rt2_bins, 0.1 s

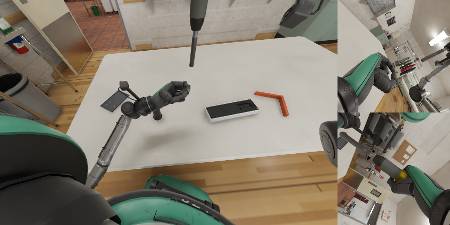R 450 118 495, 63 77 -11, -78 63 -7, 0, tips 36 65 102, 20 35 71, 5 34 70, -9 31 66, -22 30 63. L 410 64 235, -8 -96 26, -100 9 0, 0, tips 18 -38 106, 19 -51 108, 6 -43 70, -10 -41 62, -21 -39 56. Base. Head 20 46. Camera 141 28 497, 53 24 -81, 34 -94 -5

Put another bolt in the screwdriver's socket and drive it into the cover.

0 130 126 118 128 127 115 255 128 128 128 128 128 128 128 128 128 128 128 128 128 128 128 128 128 128 128 128 128 255 128 128 128 128 128 128 128 128 128 128 128 128 128 128 128 128 128 128 128 128
